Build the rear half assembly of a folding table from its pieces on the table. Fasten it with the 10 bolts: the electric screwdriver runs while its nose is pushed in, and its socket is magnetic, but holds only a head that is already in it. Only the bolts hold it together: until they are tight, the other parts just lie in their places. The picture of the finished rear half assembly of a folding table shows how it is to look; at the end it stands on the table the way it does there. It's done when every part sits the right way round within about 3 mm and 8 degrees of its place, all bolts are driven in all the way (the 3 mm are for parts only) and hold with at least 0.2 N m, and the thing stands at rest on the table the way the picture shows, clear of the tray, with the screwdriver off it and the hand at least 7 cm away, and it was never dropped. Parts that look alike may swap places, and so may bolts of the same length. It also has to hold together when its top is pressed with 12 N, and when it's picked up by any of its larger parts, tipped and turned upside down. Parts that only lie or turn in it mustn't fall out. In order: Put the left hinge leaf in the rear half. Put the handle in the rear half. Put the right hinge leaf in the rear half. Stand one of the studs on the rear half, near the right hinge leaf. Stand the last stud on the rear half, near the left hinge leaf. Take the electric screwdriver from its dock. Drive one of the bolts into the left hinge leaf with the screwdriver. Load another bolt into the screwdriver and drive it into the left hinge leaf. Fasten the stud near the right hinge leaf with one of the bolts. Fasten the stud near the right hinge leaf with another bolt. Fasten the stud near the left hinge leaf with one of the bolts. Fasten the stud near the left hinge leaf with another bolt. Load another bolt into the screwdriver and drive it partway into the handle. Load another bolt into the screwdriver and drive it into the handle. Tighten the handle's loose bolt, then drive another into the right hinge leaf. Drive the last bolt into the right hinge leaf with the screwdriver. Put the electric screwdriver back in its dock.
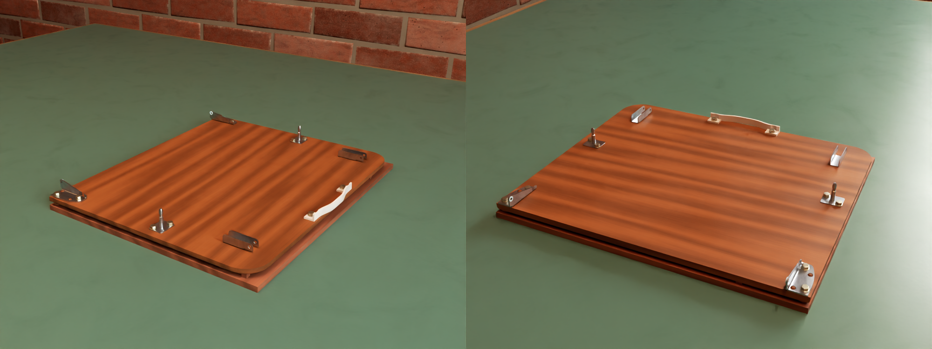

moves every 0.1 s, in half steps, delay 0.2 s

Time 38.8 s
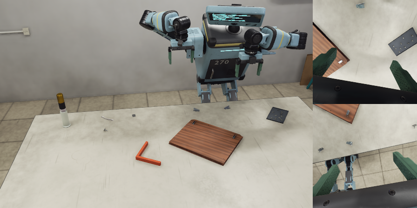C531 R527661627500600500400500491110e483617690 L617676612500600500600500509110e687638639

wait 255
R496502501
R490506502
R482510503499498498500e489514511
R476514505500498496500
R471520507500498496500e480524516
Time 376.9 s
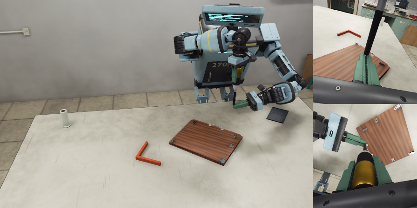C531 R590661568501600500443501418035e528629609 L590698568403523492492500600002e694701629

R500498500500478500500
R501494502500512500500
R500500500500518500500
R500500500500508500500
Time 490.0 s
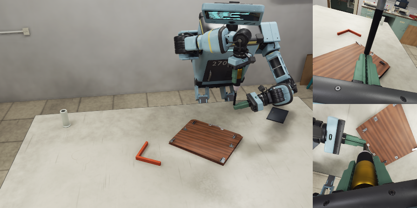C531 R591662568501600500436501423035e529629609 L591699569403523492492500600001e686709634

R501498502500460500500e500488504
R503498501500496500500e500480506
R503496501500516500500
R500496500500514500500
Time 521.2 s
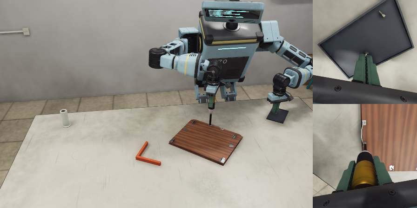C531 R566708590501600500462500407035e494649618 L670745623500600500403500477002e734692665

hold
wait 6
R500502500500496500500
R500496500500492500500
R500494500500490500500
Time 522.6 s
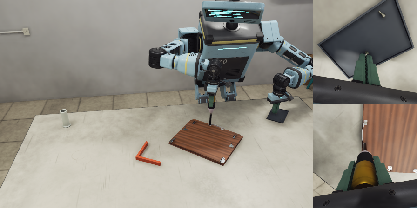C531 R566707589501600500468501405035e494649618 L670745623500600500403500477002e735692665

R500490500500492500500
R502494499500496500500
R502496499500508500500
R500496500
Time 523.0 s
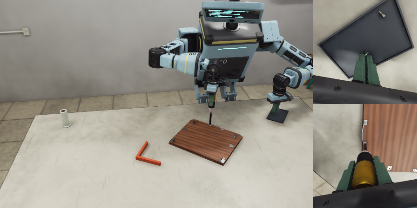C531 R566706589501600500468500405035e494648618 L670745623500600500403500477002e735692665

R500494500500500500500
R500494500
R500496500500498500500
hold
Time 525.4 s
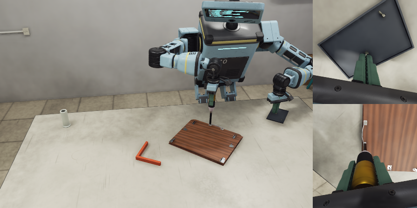C531 R566705589501600500466501406035e494648618 L670745623500600500403500477002e735692665

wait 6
R500490500 L500492500
R500478500 L502476499
R503462501 L502452499
R504448500 L499430498
R502448499e504472500 L499430498
R499462498 L502448499
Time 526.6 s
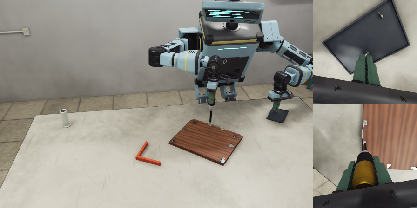C531 R567698589501600500466500406035e495645618 L670736622500600500403500477002e735689663

R497478499 L503470501
L500486500
hold
hold
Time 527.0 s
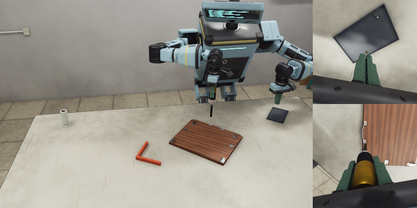C531 R567692589501600500466500406035e495642618 L670728622500600500403500477002e736687661

hold
hold
B502498500
B507492500
B514485500
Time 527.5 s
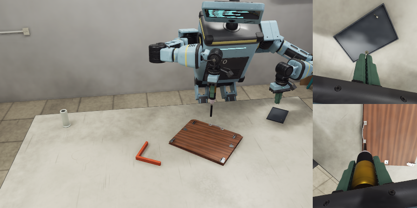C531 R566692589501600500466500406035e495642618 L670728622500600500403500477002e735687661

R497500497 B521478500
B526473500
B529469500
B530468500
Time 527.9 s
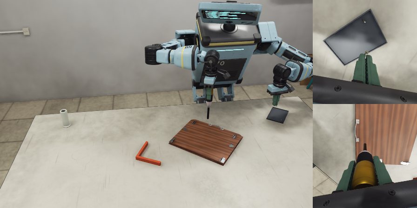C531 R558692580501600500466500406035e487642609 L662728613500600500403500477002e727687652

B530467500
B529469500
B527471500
B523476500
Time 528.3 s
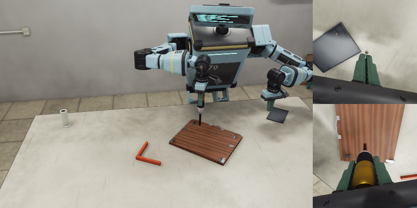C531 R545693566501600500466501406035e473642595 L649728599500600500403500477002e714687638

B518481500
B512488500
hold
hold
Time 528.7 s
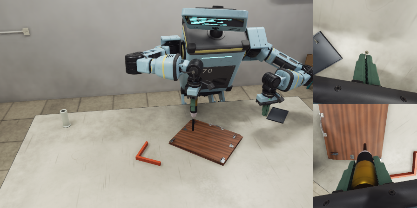C531 R537693556501600500466501406035e465642586 L641728590500600500403500477002e706687629

hold
hold
hold
hold
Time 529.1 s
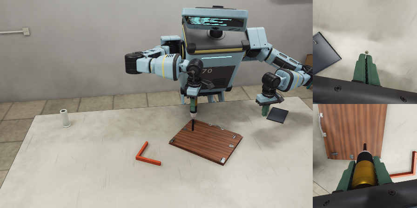C531 R538692557501600500466500406035e466642586 L641728590500600500403500477002e706687629

hold
hold
hold
hold
hold
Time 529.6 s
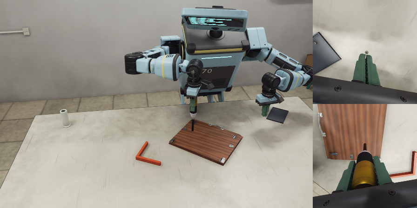C531 R537693557501600500466501406035e466642586 L641728590500600500403500477002e706687629

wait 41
R502496499
R510486498500508500500 L489496494498508507500
R523472498500520500500 L475492486499518513500
R540454498500532500500 L459486477496530523500
R550438496500544500500 L447482469493538531500
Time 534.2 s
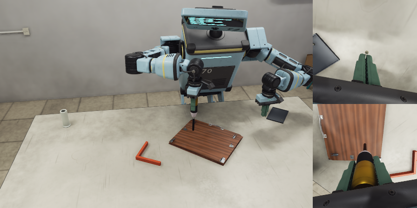C531 R540690557501600500460501408035e468641585 L638727588495600500401495484002e706687628

R561430496500552500500 L442480466489542534500
R564428495500554500500e564448484 L438478466486544535500
R566426494498556501500 L438478468481544535500
R565426492498556501500 L440480467479544536500
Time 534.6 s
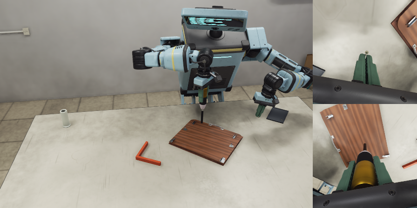C531 R552676555501600500429501429035e480632581 L626723581471596498405472516002e703689626

R567426489500556500500 L438480468477542535500
R567422489500556500500e577448505 L437478464472540534500
R563426491500554500500 L437478464471540535500
R555432494498548501500 L438476466469538536500
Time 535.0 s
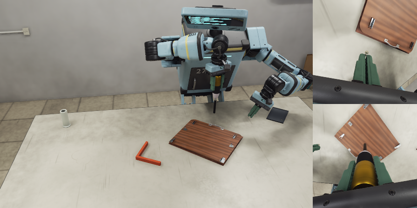C531 R569657553500600500405500470035e496620580 L610718573443582496429454554002e700693623

R542448497497536499500 L440474465466534534500
R525470499499524498500 L440476465463532533500
R511486500500512500500 L440474465461530532500
L440474465459528533500
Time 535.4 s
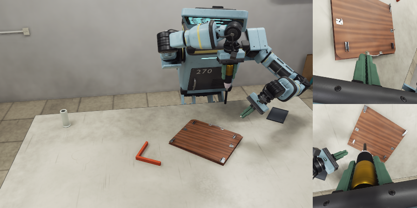C531 R577648552500600499400500494035e508614582 L597712565423564494459458581002e693700620

R500498500 L441474469457524534500
L443472468455522534500
L447472469456518532500
L452476469458514529500
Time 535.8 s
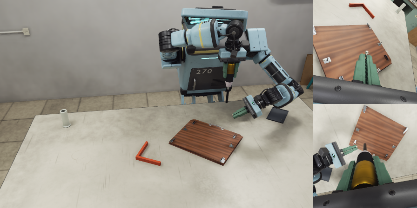C531 R577648552500600499400500495035e509614582 L586707559410543493481476595002e684708618

L463482476466510524500
L473488487476506516500
L487494494488502507500
hold
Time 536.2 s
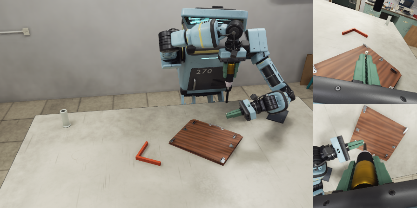C531 R577648552500600499400500495035e509614582 L577703554403525493492498600002e674714617

hold
L500500500500500500500
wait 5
R501508502
R503520501
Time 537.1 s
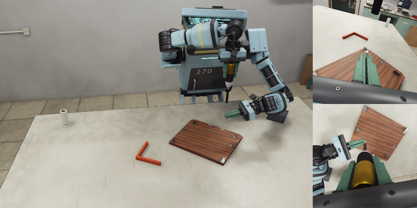C531 R577648552500600499400500495035e509614582 L577703554403524492492500600002e674714617

R501536502499500498500e489510494
R501546502
R499542503
R500532500502500499500
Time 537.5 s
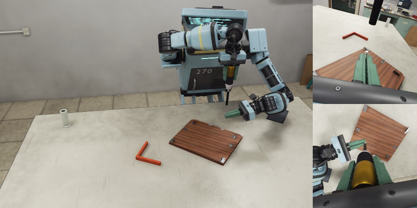C531 R577654553500600499400500495035e506616580 L577703554403524492492500600002e674714617

R500518500
hold
R501498502
hold
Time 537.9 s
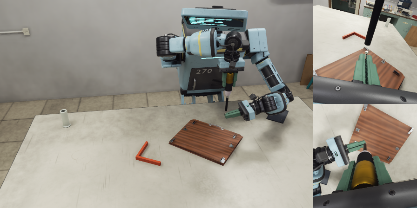C531 R577660553501600500400501495035e505619579 L577703554403524492492500600002e674714617

hold
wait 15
L500496500
L503488497
L503484497
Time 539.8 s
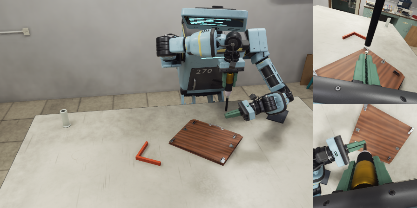C531 R577660553501600500400501495035e505619579 L577702554403524492492500600002e674714617

hold
L500498500
hold
hold
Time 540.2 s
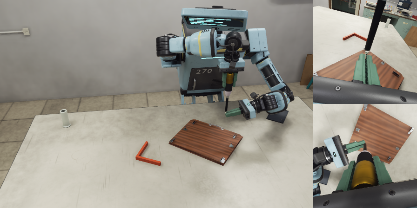C531 R577660553501600500400501495035e505619579 L577700553403524492492500600002e674713616

hold
L500496500
L500494500
L500492500
L500494500
L502494499
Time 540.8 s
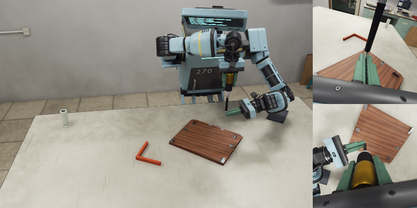C531 R577660553501600500400501495035e505619579 L577699553403524492492500600002e674712615

L500496500
L500496500
L500494500
L500494500
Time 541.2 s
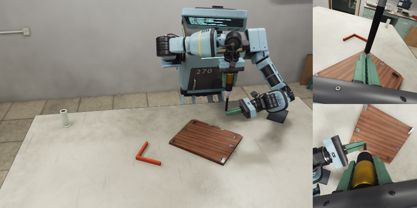C531 R577660553501600500400501495035e505619579 L577698553403524492492500600002e674712615

L500494500
L500494500
R500498500 L500498500
hold
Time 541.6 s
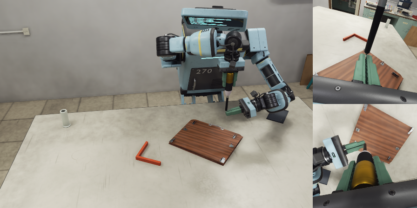C531 R577660553501600499400501495035e505619579 L577698553403524492492500600002e674712615

hold
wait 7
L501500502
R500500500500496500500 L501500504
R500498500500468500500
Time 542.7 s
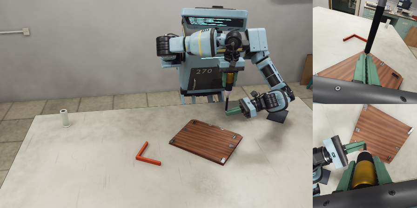C531 R577660553501600500400501495035e506619579 L577698553403524492492500600002e674712615

R500498500498436501500
R500498500498418501500 L500500500
R499498498500412500500e500512496 L499500498
R500500500500408500500
